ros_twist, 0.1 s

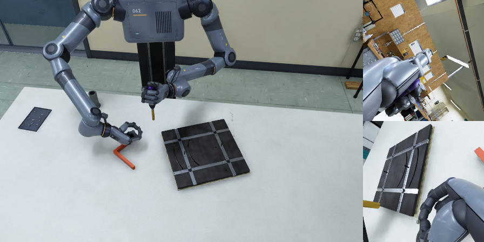R 491 -83 74, -64 74 -19, 70 46 -54, 0, tips 17 39 107, 24 51 109, 6 44 68, -13 42 61. L 481 -69 300, -3 -96 27, -98 -3 -20, 0, tips 70 -94 79, 25 -47 84, 6 -37 74, -13 -38 73. Base. Camera 1411 43 1087, -69 5 -73, 7 100 0

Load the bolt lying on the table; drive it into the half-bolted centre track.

right_twist: {linear: {x: 0.028, y: 0.014, z: 0.028}, angular: {x: 0.50, y: 0.37, z: -0.21}}
right_gripper: {position: 0.000}
right_thumb: {thumb_x: 0.000, thumb_y: 0.000, thumb_z: 0.000}
right_index: {index_x: 0.000, index_y: 0.000, index_z: 0.000}
right_middle: {middle_x: 0.000, middle_y: 0.000, middle_z: 0.000}
right_ring: {ring_x: 0.000, ring_y: 0.000, ring_z: 0.000}
left_twist: {linear: {x: -0.005, y: -0.098, z: -0.018}, angular: {x: 0.00, y: 0.00, z: 0.00}}
left_gripper: {position: 0.000}
left_thumb: {thumb_x: 0.000, thumb_y: 0.000, thumb_z: 0.000}
left_index: {index_x: 0.000, index_y: 0.000, index_z: 0.000}
left_middle: {middle_x: 0.000, middle_y: 0.000, middle_z: 0.000}
left_ring: {ring_x: 0.000, ring_y: 0.000, ring_z: 0.000}
cmd_vel: {linear: {x: 0.000, y: 0.000}, angular: {z: 0.00}}
